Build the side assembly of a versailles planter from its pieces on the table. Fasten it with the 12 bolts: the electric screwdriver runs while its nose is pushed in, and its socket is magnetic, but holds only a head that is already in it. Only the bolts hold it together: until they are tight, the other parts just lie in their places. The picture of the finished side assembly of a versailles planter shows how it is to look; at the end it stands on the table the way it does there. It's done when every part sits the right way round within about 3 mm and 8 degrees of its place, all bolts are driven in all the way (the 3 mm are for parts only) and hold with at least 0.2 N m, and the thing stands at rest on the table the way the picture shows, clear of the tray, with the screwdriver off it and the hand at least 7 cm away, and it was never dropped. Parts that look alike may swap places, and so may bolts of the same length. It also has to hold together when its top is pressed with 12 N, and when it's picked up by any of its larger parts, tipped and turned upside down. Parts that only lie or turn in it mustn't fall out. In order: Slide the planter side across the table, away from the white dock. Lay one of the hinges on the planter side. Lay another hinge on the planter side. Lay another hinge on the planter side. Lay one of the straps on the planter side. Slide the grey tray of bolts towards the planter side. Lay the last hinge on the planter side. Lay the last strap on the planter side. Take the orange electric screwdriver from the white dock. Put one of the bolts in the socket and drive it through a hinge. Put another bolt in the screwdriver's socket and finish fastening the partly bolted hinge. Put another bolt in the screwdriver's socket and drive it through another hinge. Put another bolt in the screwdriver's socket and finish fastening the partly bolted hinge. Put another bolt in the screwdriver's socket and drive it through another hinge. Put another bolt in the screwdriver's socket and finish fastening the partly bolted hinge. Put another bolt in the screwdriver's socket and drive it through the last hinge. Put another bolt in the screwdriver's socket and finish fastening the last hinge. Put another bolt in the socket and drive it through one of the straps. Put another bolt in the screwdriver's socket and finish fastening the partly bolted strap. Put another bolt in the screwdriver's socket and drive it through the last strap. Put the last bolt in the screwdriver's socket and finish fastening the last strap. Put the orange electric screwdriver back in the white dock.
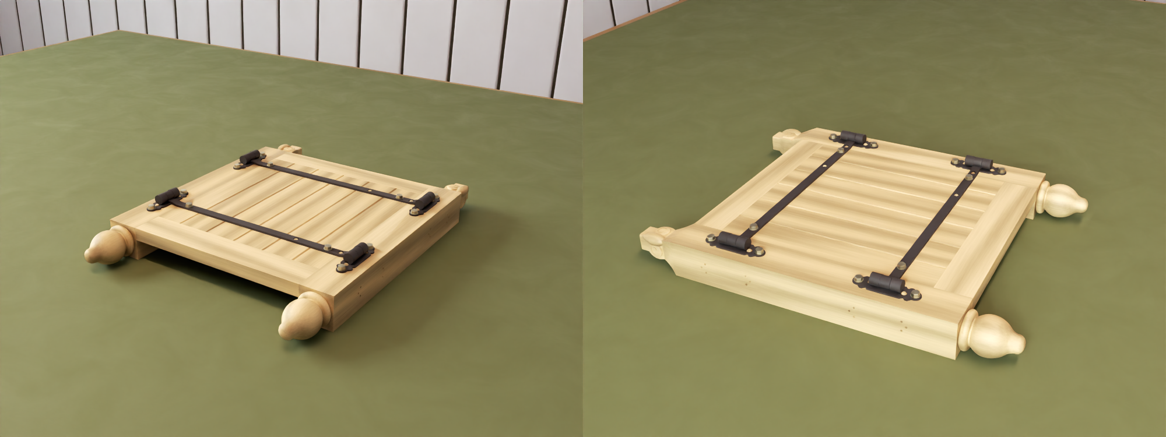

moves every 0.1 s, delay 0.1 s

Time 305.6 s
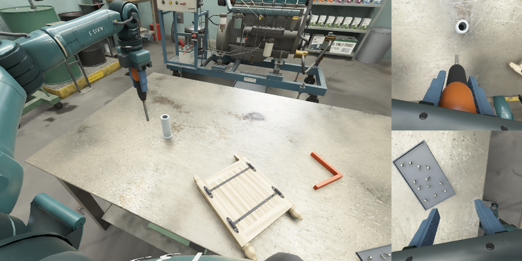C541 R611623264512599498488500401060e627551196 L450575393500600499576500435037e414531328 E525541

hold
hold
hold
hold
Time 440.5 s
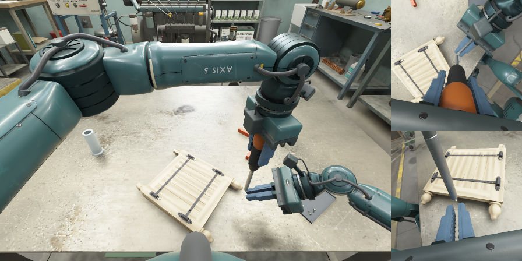C541 R536620319419556515518500598007e620580247 L532578320500600500525500403037e458527310 E500541

R524486496493505500500 L486499532
R525490498484511500500 L484501538
R524498500473519500500 L483505540
R523505502465527501500 L485511536
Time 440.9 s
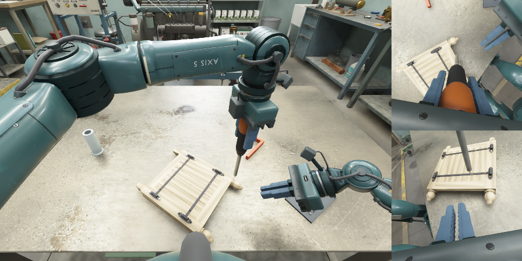C541 R546615318421559515530516594007e625572244 L527579334500600499525499403037e456528311 E500541

R522508503461531501500 L488517528
R521510503460534500500 L492524519
R521510503460535500500 L495527513
R521510503461536500500 L497525508
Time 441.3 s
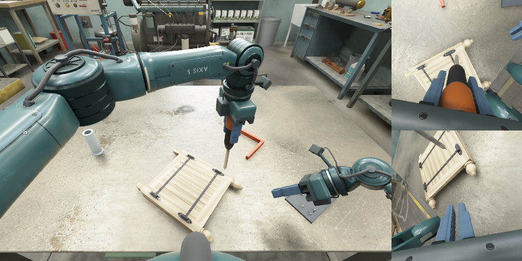C541 R556619318427567515564560548007e628565244 L522588345500600499525499403037e455532311 E500541

R522511503462537500500 L498520505
R522511503463539500500 L499512503
R522510503464540500500 L499504501
R521509503466541500500 L500500500
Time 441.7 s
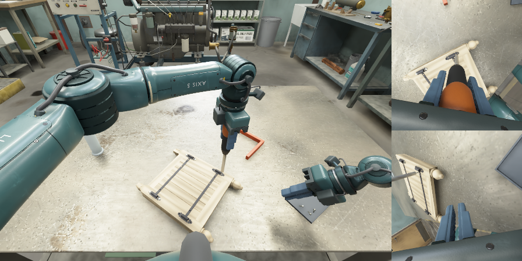C541 R565623318434574514569567472007e629561244 L521595347500600500525500403037e455537311 E500541

R521510503467541500500
R522510502468543501500
R522510503469544501500
R521510503471543500500
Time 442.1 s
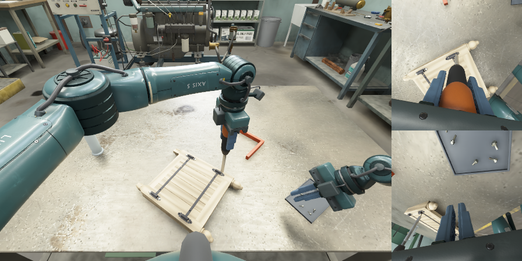C541 R573627319442580515530538413007e630559245 L521596347500600500525500403037e455537311 E500541

R520510502473541500500
R516514501479534500500
R511519501486523500500
R505522501492512500500
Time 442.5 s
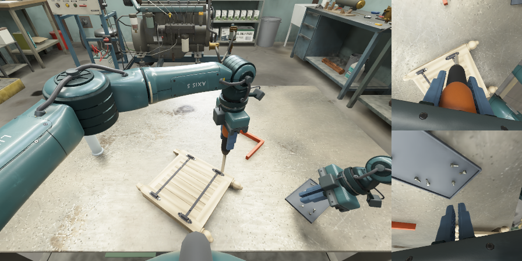C541 R580632320450585515478505403007e630558245 L521595347500600500525500403037e455537312 E500541

R502519500497505500500
R500512500
R500505500
R500501500
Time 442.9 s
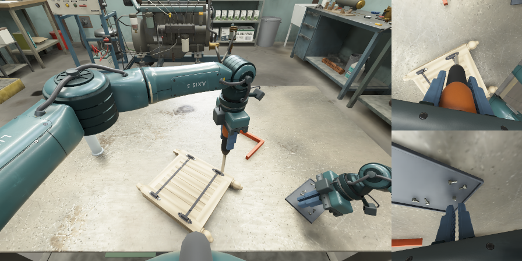C541 R581639321451586515471500404007e628562247 L521595347500600500525500403037e455537312 E500541

hold
hold
hold
hold
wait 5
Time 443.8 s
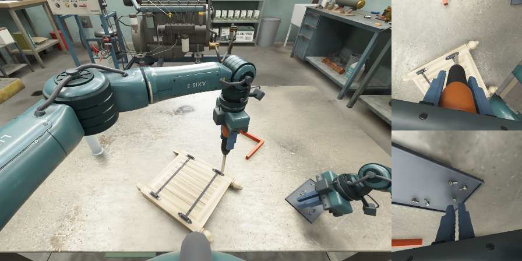C541 R581639321451586515471500404007e628562247 L521595347500600500525500403037e455537311 E500541

hold
hold
hold
hold
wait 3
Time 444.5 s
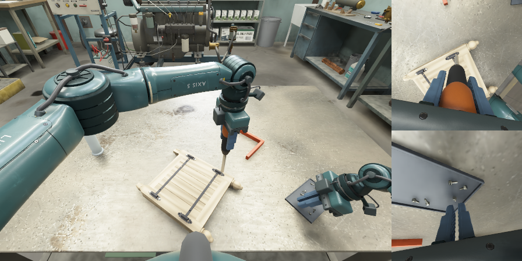C541 R581639321451586515471500404007e628562247 L521595347500600500525500403037e455537312 E500541

hold
hold
hold
hold
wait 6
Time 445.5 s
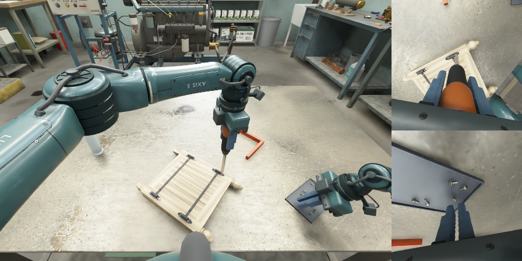C541 R581639321451586515471500404007e628562247 L521595347500600500525500403037e455537312 E500541

hold
hold
hold
hold
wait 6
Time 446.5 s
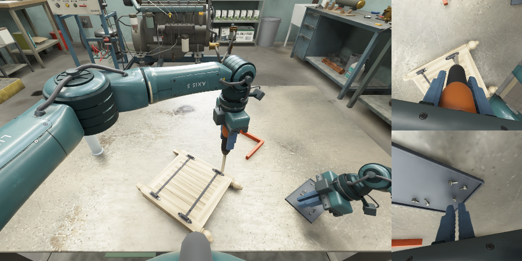C541 R581639321451586515471500404007e628562247 L521595347500600500525500403037e455537312 E500541

hold
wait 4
R499503500 L502502499
R498505500 L505505498
L504506499
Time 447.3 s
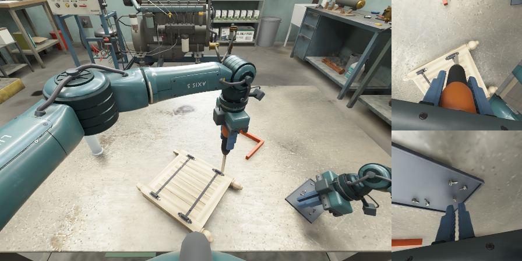C541 R581639321451586515471500404007e628563247 L522596347500600500525500403037e455537311 E500541

R500501500 L502504500
R500503500 L500502500
R500505500500500500503
R500504500500500500503 L500500500
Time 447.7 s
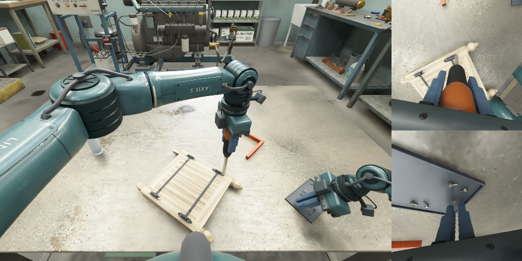C541 R581641321451586515471500404007e628564247 L523598346500600500525500403037e456539311 E500541

R500501500500500500497 L499499501
R501501499
R502501499 L499499500
L499499499
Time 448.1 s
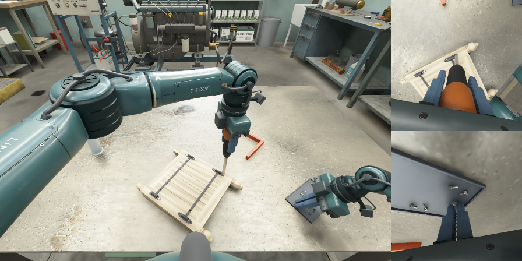C541 R581642321451586515471500404004e628564247 L522598347500600500525500403037e456539311 E500541

R501501499500500500495 L500499499
hold
hold
L500500500
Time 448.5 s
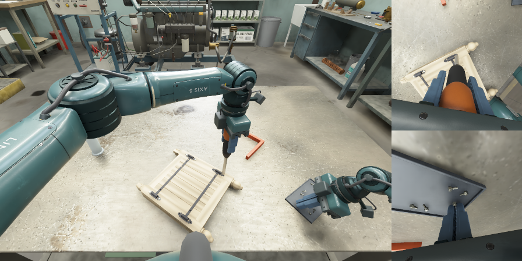C541 R581642320451586515471500404002e628564247 L522598346500600500525500403037e456539311 E500541

L500501500
hold
hold
hold
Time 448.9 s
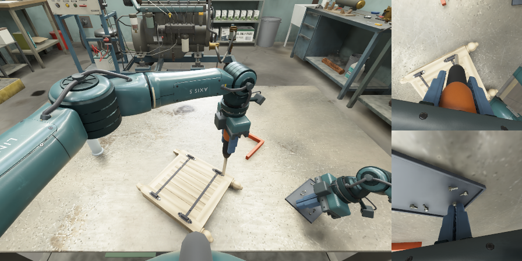C541 R581642320451586515471500404002e628564247 L522599346500600500525500403037e456539311 E500541

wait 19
R500496500 L500501500
R500487500 L500503500
R499476501501499500500 L500505500
R498468501502496500500 L499507499
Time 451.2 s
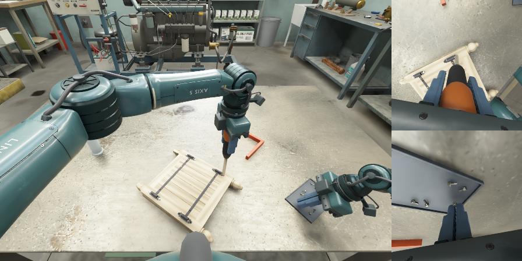C541 R581638320451586515471500404002e628563247 L522600347500600500525500403037e456539311 E500541

R492470501507488500500 L499508500
R486479502513477501500
R480489504520468501500
R475494505526462502500
